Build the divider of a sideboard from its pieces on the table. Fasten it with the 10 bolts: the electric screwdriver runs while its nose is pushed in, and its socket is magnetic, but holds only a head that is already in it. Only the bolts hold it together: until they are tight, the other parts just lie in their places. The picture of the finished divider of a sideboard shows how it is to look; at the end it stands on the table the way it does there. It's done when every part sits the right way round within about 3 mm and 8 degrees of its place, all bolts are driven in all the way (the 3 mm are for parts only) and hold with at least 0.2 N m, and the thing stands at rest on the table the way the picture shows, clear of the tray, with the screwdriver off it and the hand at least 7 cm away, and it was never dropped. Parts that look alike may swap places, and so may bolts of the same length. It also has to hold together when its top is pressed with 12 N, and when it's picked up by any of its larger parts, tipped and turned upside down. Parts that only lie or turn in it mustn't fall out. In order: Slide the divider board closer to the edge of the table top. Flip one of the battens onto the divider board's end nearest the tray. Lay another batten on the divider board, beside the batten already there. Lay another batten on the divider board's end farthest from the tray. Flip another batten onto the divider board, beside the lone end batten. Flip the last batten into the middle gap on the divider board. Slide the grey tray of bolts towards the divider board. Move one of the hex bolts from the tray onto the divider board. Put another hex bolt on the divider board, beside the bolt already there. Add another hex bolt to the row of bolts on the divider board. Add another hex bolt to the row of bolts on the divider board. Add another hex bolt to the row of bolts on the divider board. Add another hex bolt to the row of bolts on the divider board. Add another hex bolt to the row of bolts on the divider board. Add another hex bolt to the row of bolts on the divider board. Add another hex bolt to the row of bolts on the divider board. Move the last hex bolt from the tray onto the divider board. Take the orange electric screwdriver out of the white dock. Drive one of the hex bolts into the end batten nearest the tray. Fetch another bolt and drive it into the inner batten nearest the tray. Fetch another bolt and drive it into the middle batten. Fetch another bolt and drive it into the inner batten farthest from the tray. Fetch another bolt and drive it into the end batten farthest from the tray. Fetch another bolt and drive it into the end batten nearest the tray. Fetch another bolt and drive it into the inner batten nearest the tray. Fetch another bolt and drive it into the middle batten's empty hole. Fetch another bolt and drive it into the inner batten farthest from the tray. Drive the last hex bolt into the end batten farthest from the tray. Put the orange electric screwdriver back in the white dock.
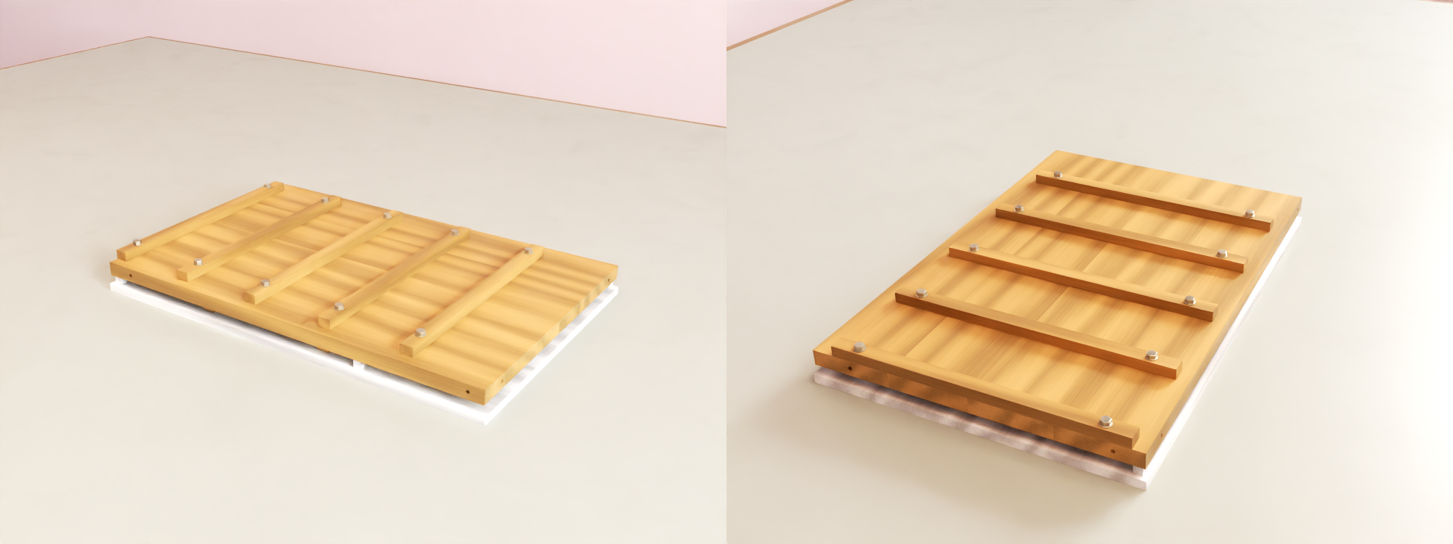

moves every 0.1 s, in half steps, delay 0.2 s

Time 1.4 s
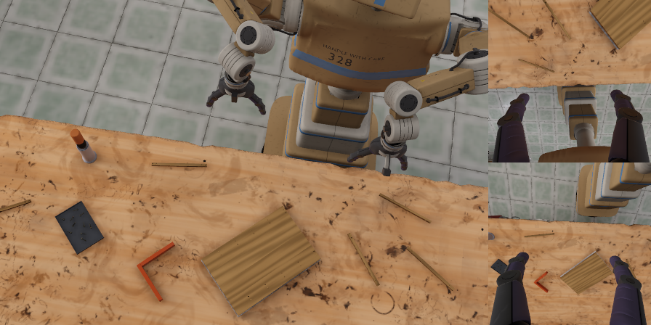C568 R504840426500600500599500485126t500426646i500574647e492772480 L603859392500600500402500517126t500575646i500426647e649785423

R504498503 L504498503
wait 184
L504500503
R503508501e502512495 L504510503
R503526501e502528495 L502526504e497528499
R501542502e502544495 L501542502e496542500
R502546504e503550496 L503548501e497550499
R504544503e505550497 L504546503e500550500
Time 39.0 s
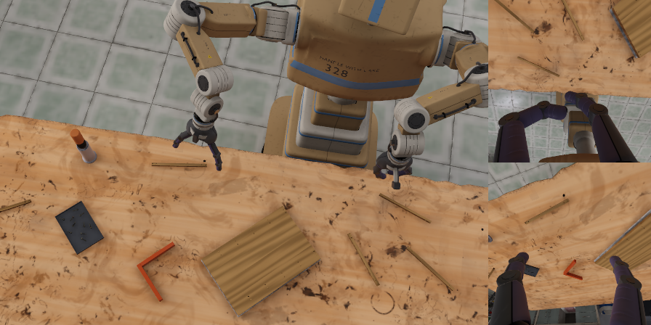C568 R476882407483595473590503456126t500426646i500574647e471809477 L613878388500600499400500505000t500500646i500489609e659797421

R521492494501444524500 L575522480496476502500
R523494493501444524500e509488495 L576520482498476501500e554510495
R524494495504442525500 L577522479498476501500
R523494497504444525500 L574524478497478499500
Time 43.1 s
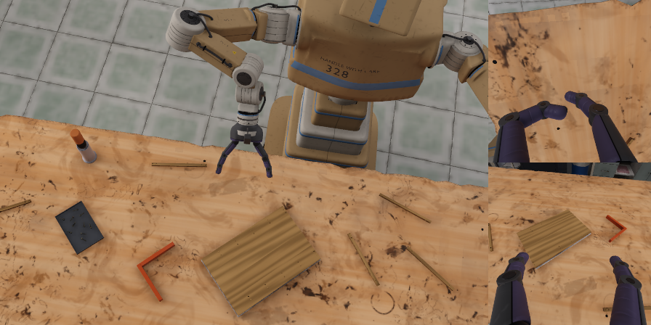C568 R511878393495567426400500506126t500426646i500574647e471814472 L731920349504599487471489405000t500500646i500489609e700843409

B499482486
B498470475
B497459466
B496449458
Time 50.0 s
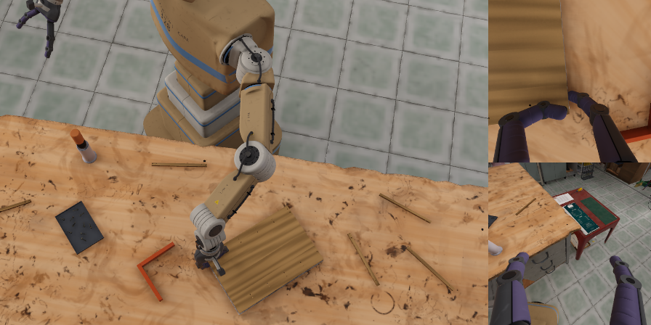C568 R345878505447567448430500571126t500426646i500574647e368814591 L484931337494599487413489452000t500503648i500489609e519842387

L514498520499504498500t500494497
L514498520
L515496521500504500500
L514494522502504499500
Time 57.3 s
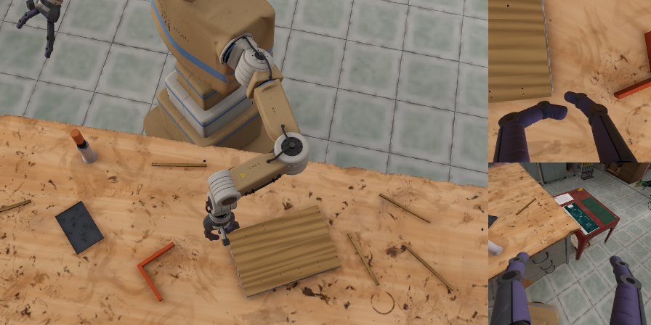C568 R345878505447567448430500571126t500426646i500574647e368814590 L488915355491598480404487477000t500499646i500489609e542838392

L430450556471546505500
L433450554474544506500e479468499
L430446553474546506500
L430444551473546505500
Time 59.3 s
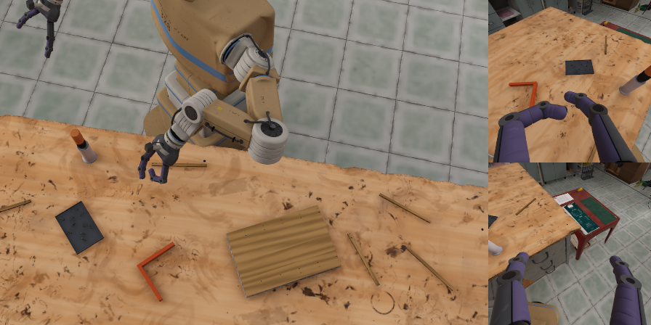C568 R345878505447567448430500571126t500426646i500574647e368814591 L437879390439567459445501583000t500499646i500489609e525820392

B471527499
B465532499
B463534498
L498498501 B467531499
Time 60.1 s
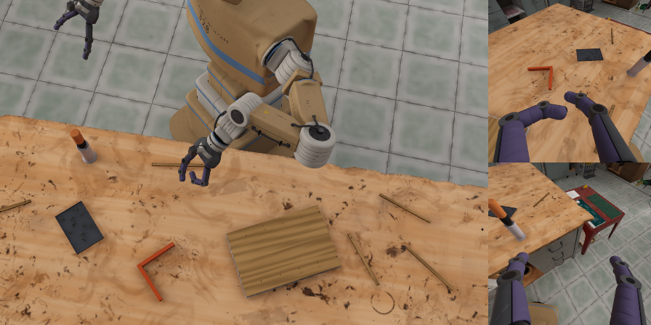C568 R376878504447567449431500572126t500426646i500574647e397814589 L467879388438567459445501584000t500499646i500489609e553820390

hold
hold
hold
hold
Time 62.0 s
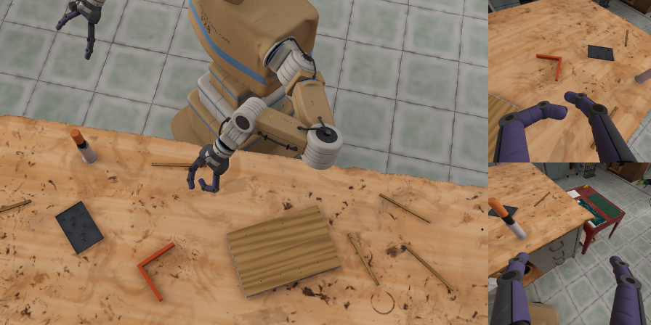C568 R376878504447567449431500572126t500426646i500574647e400814589 L474882382446573458430489571000t500499646i500489609e559822389

L553528446533450503500
L555530445533446503500
L555528445531446504500
L555524445530448505500e514510502
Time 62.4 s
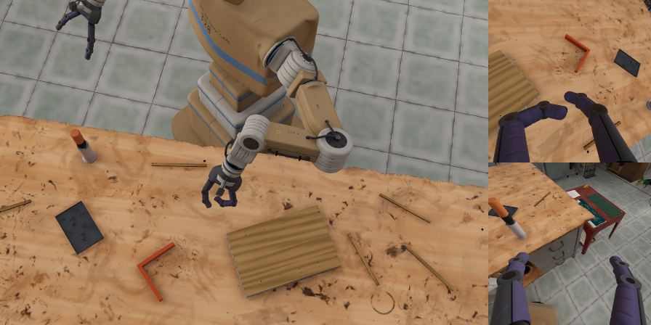C568 R376878504447567449430500572126t500426646i500574647e400814589 L486889370460583461410473534000t500499646i500489609e566827389

L553522446527448504500
L555522445525446505500
L560524445525444505500
L561526444523442506500
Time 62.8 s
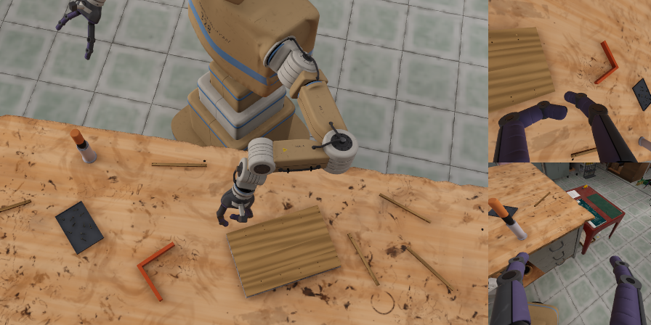C568 R377878504447567449431500572126t500426646i500574647e400814589 L498896357472590467406467490000t500499646i500489609e570830389

L560528445521442507500
L563530443520442508500
L565530442517442507500
L565528442515442508500
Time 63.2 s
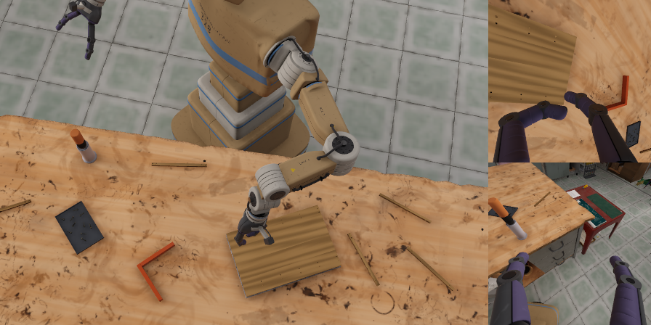C568 R377878504447567449431500572126t500426646i500574647e400814589 L512902345480594474422468446000t500499646i500489609e572833389

L563526443513440509500
L562526442511438508500
L561526443509440509500
L560526441506440508500
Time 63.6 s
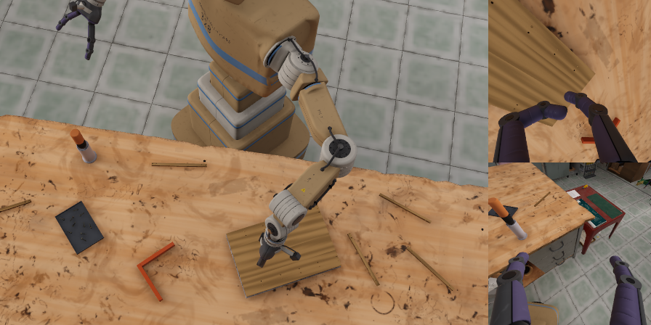C568 R377878504447567449430500572126t500426646i500574647e400814589 L526909332484596478456473414000t500499646i500489609e571836389

L561526443505440509500
L557524449502444508500
L550524457499452507500e451520491
L534518469498466505500
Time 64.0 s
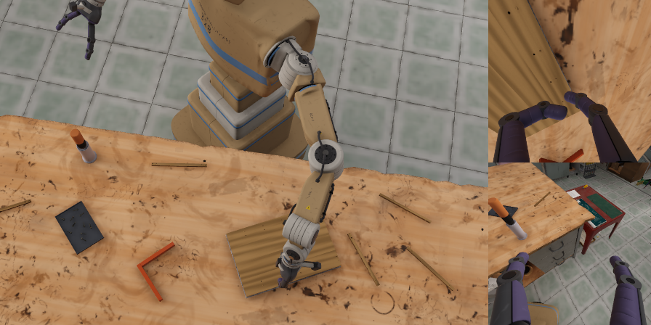C568 R377878504447567449431500572126t500426646i500574647e400814589 L540916319487597478500478402000t500499646i500489609e564838387

L520508481498480501500
L510500493497490499500
Le495506498
L499496503e497504499
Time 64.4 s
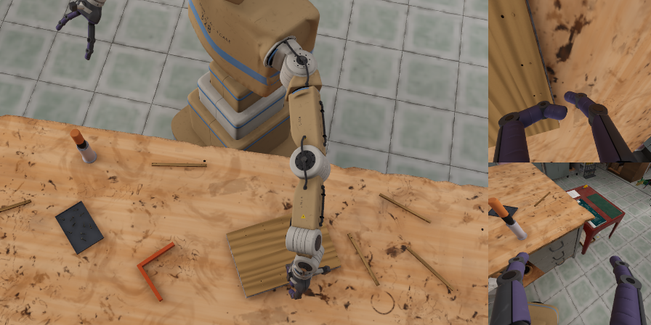C568 R377878504447567449431500572126t500426646i500574647e400814589 L546920313490596476523478405000t500499646i500489609e554843385

hold
hold
hold
hold
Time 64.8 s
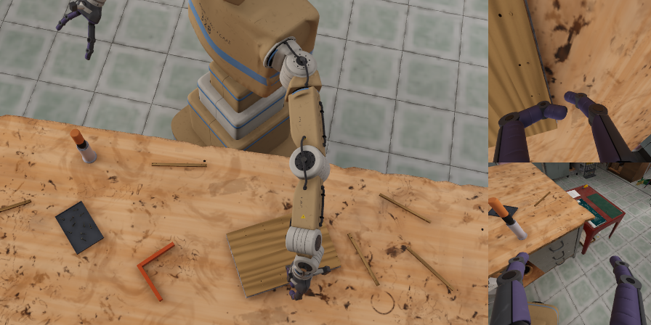C568 R377878504447567449431500572126t500426646i500574647e400814589 L546920312490596475524478405000t500499646i500489609e554843385

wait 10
L501498506
L500504509
L499512512
L498524514
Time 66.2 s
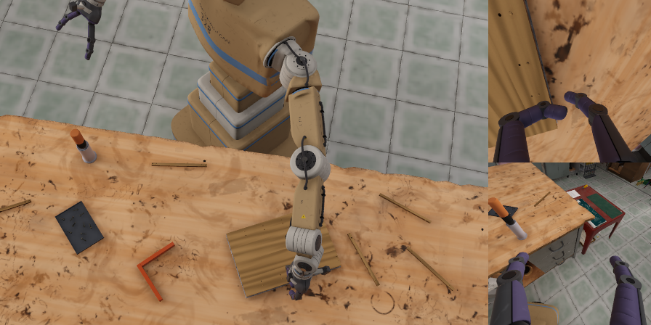C568 R377878504447567449431500572126t500426646i500574647e400814589 L546921312490596475524478405000t500499646i500489609e554843385

L497532520501500502500
L496534522
L496530522
L495520521
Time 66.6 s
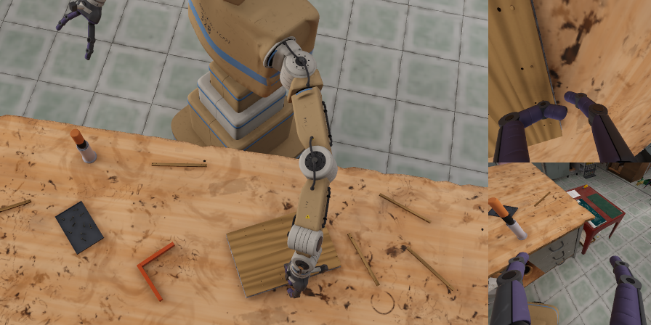C568 R377878504447567449430500572126t500426646i500574647e400814589 L546927315490596475524478405000t500499646i500489609e560845386

L494508519
L493502517500500500500
L495498516
L494496519
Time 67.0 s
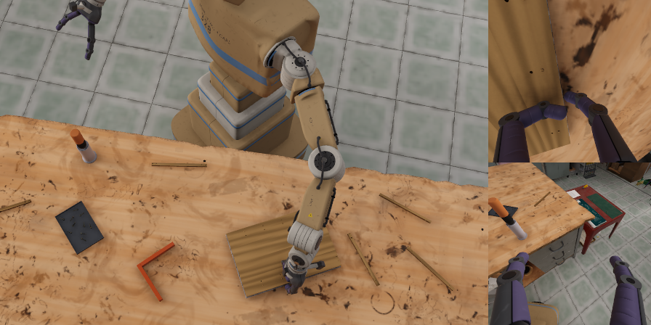C568 R377878504447567449431500572126t500426646i500574647e400814589 L544931319490596475524478405000t500499646i500489609e566847387

L492496520500502500500
L490496521
L488498522500504500500t500494497
L486498521500504500500t500492497
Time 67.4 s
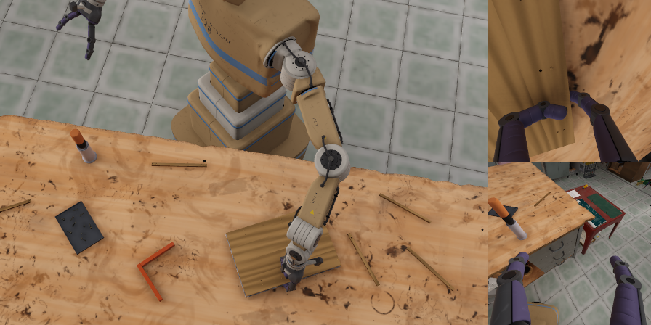C568 R377878504447567449431500572126t500426646i500574647e400814589 L543932321490596475523477405000t500505648i500489609e570846388

L484498522500504500500t500491496
L486498521502504499500t500491496
L489496519502504499500t500492496
L489496519500504500500
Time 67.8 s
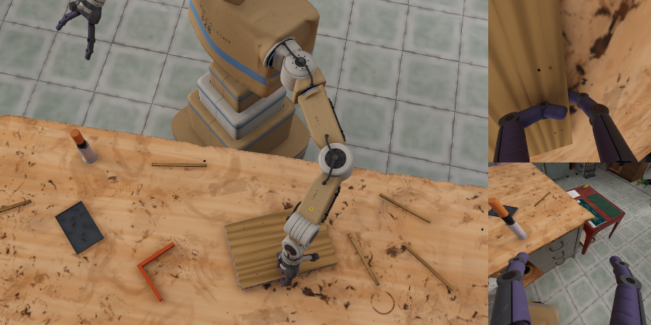C568 R377878504447567449431500572126t500426646i500574647e400814589 L540932325490596474521477405000t500502647i500489609e572846388

L488496522499504498500
L488496522t500495497
L488494520500504500500
L488496520500504500500
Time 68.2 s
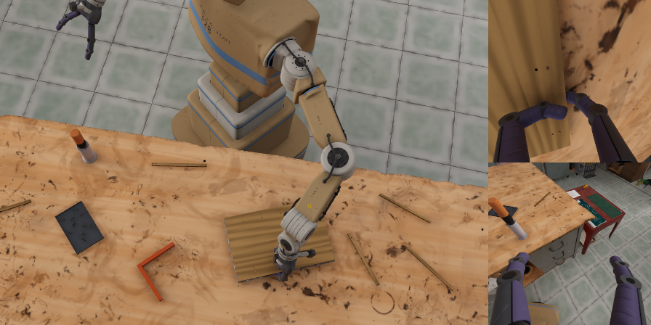C568 R377878504447567449431500572126t500426646i500574647e400814589 L538932328490596474518477404000t500499646i500489609e574846389

L487496522500504500500
L487496522500504500500t500496498
L486496521502504499500
L486496521502504499500
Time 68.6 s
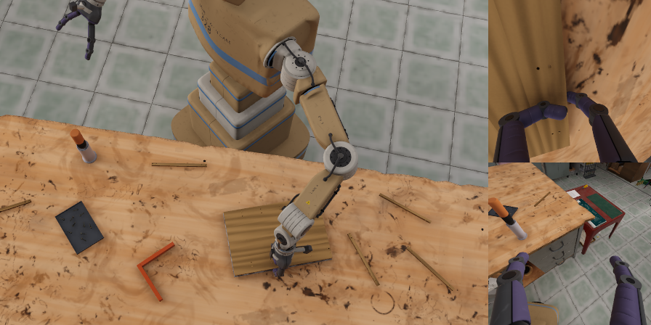C568 R377878504447567449431500572126t500426646i500574647e400814589 L535932332490596474515476404000t500500646i500489609e575846390

L486494521499504498500
L488494522499504498500t500494497
L488496522500504500500
L489496523500504500500
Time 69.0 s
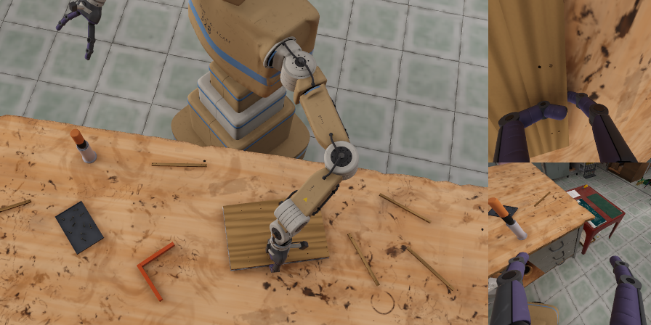C568 R377878504447567449431500572126t500426646i500574647e400814589 L533932335490596474513476404000t500501646i500489609e576846390

L489496523t500493497
L491496522502504499500
L494496519
L496496513
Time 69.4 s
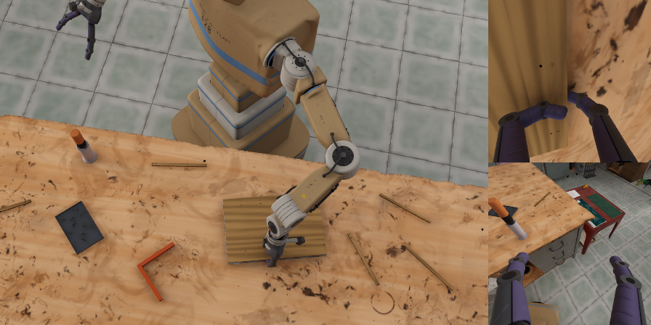C568 R377878504447567449431500572126t500426646i500574647e400814589 L530931339490596474510475404000t500501647i500489609e577846390

L496496511t500493496
hold
hold
hold
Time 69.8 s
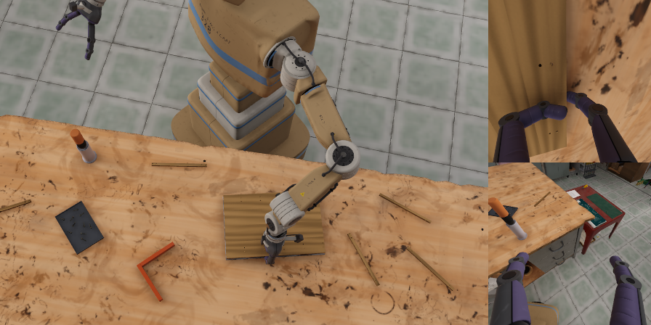C568 R377878504447567449431500572126t500426646i500574647e400814589 L529931341490596475509476403000t500499646i500489609e577846390

hold
Lt500496498
Lt500497498
hold
hold
Lt500497499
Lt500498499
hold
hold
Lt500498499
hold
hold
Lt500499499
hold
hold
hold
Lt500499500
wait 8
Lt500499500
Lt500499500
L500496504t500500499
L498496510499502498500t500500499
L494496514
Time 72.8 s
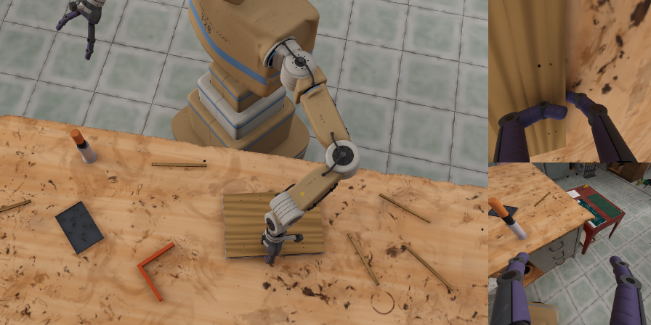C568 R377878504447567449431500572126t500426646i500574647e400814589 L529931341490596475509476403000t500499646i500489609e577846390

L490496516500504500500
L490496521500504500500
L491496522500504500500t500495498
L492496524500504500500t500494498
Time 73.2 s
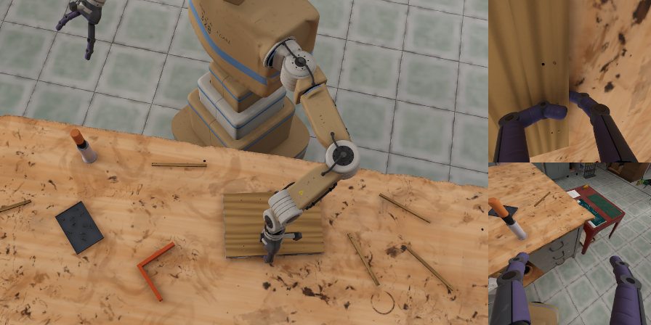C568 R377878504447567449431500572126t500426646i500574647e400814589 L528931343490596475507476403000t500504647i500489609e577846390

L490496525500504500500
L492496524500504500500t500492497
L491496522499504498500t500490496
L491496522t500489495
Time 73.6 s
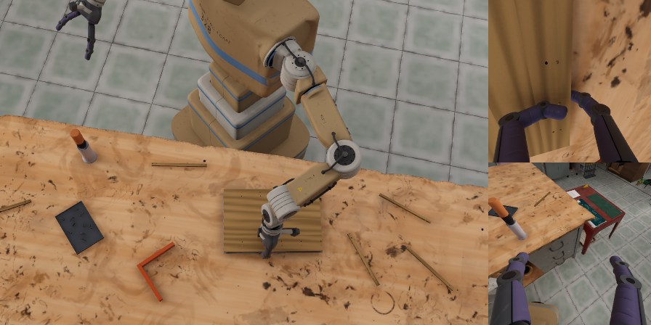C568 R377878504447567449431500572126t500426646i500574647e400814589 L527931346490596475505475403001t500506649i500489609e578846390

L490496525502504499500t500488495
L493496526t500489495
L493496526500504500500t500490495
L492496524500504500500
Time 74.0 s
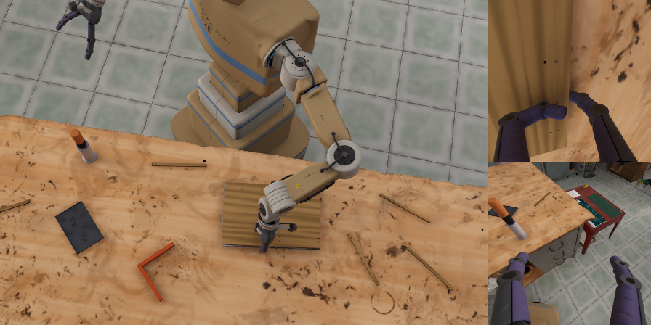C568 R377878504447567449431500572126t500426646i500574647e400814589 L525931350490596474502475403000t500502647i500489609e578846390

L494498523500504500500t500492495
L495498525501504497500
L495498525501504497500t500494496
L493498526500504500500
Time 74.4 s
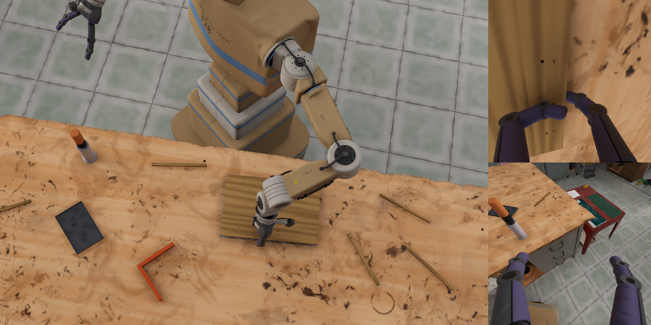C568 R377878504447567449431500572126t500426646i500574647e400814589 L523931354489596474499474403000t500499646i500489609e578846391

L493496526500504500500e495492498
L493494526
L493496526500504500500t500494497
L496498522t500495497
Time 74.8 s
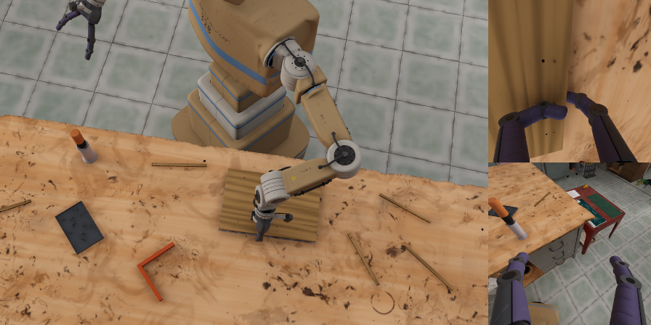C568 R377878504447567449431500572126t500426646i500574647e399813589 L522931359490596474496474404000t500499645i500489609e577845390

L497496520502502499500
L496498515502502499500
L497498513
Lt500495498
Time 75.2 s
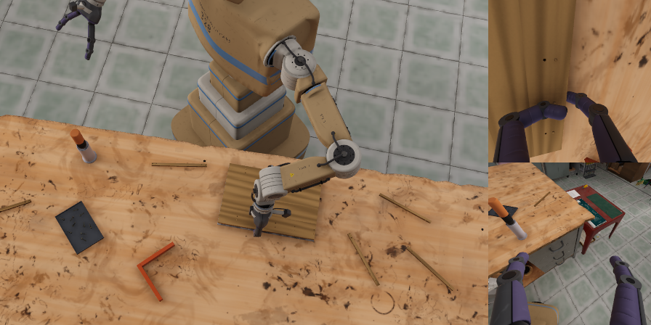C568 R377878504447567449431500572126t500426646i500574647e399813589 L521931362490596474495474404000t500500646i500489609e577845390

hold
hold
L500498504
hold
Lt500496498
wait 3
Lt500497498
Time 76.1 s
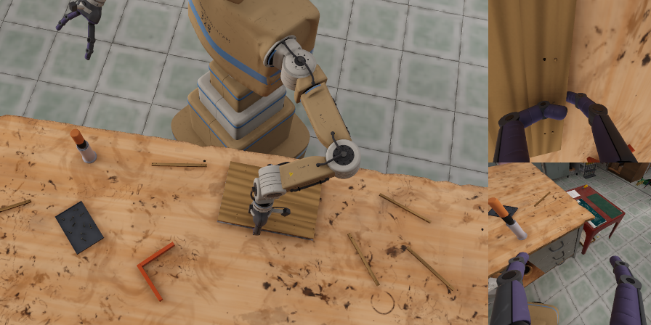C568 R377878504447567449431500572126t500426646i500574647e399813589 L520931363490596475494474404000t500500646i500489609e577845390

hold
Lt500497499
hold
hold
hold
hold
hold
hold
hold
Lt500497498
hold
hold
hold
hold
hold
Lt500497499
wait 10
Lt500498498
hold
hold
Lt500497499
hold
L499496503
L500496500
L498494496
L496492493
L497484490
L498472487t500501501
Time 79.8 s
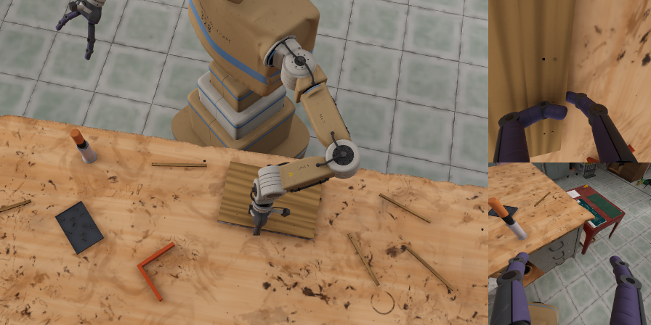C568 R377878504447567449431500572126t500426646i500574647e399813589 L520931363490596475494474404000t500499646i500489609e577845390

L501462488t500502501
L501456493
L500458496
L499468498t500501500
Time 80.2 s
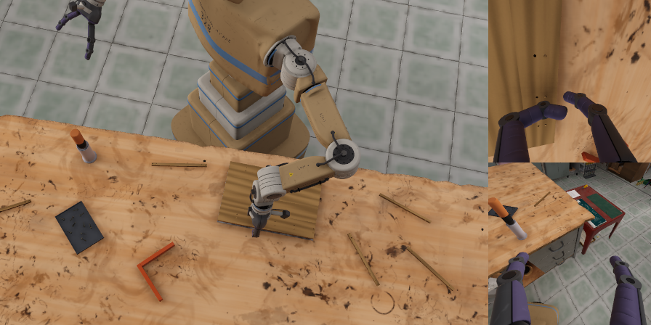C568 R377878504447567449431500572126t500426646i500574647e399813589 L520926360490596475494474404000t500498646i500489609e576844390

L498478501
hold
hold
hold
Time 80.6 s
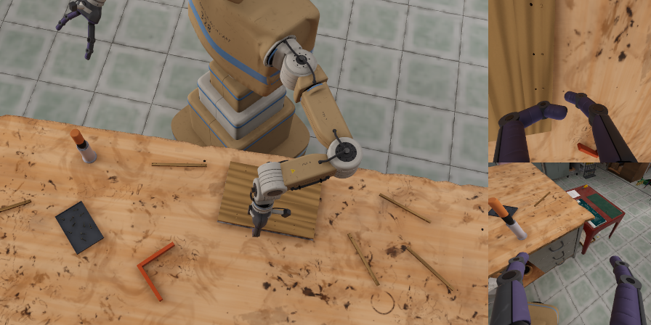C568 R377878504447567449431500572126t500426646i500574647e399813589 L519920359489596475494474404000t500500646i500489609e577843390

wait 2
Lt500504502i500499504
Lt500521507i500491521
Lt500543507i500467536
Lt500557502i500450534
Lt500552495i500447518
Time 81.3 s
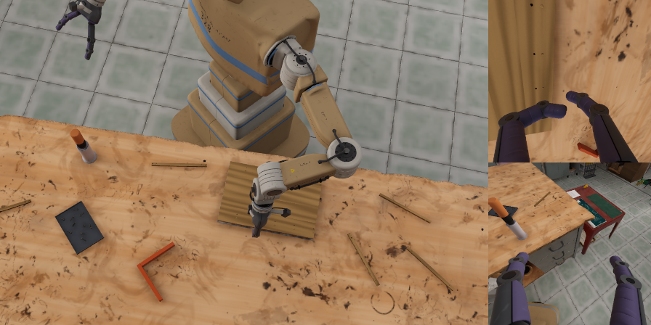C568 R377878504447567449431500572126t500426646i500574647e399813589 L519920359490596475494474404010t500512651i500485621e576842390

Lt500534493
Lt500517494i500484498
hold
hold
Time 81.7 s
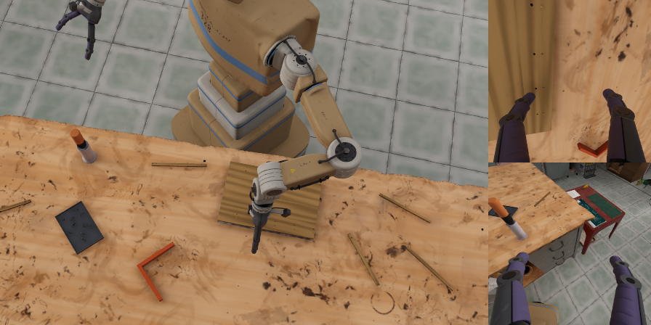C568 R377878504447567449431500572126t500426646i500574647e399813589 L519920359490596475494474404121t500568649i500431648e576842390

hold
hold
hold
hold
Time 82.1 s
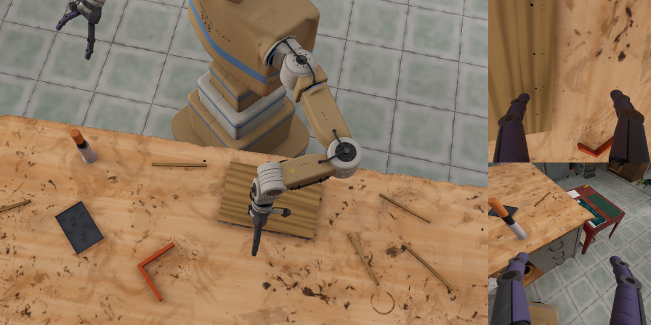C568 R377878504447567449431500572126t500426646i500574647e399813589 L519920359490596475494474404126t500574646i500426647e576842390

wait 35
L503496501499502498500t500494500i500505500
L506494499496504497500
L512490496496508497500t500488500i500511500
L521486494493514495500t500489500i500511500
L530482489489520492500t500491500i500511500
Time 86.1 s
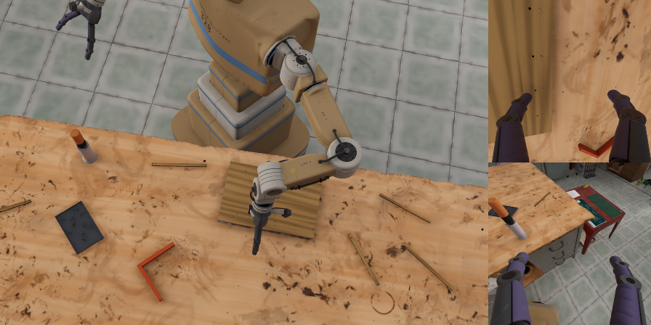C568 R376878504447567449431500572126t500426646i500574647e399813589 L520919359490596474491473404121t500569646i500431647e577842390

L536482486488526490500t500494500i500510500
L539484485487528487500t500495500i500510500
L542486486487528487500t500495500i500510500
L539490485486528489500t500494500i500510499
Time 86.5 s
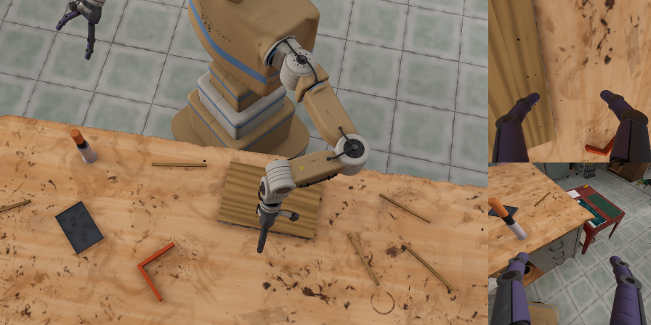C568 R377878504447567449431500572126t500426646i500574647e399813589 L527916356492594468474467409096t500557646i500444647e581842392

L539492485486530489500t500493500i500511495
L541496484487528487500t500492500i500511490
L541498484485528488500t500492498i500513485
L541500484485528488500t500492495i500511488
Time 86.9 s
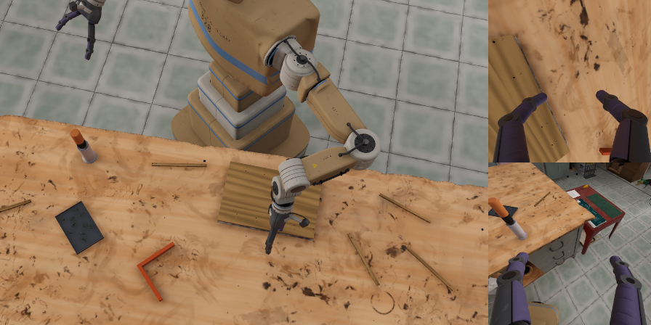C568 R377878504447567449431500572126t500426646i500574647e399813589 L536915351492592460452462421075t500550646i500458644e589843396

L541502484486528489500t500493492i500510493
L539506485487528488500t500492489i500510497
L538508486486530489500t500489488i500511499
L535510485486530489500t500491492i500505500e533512535
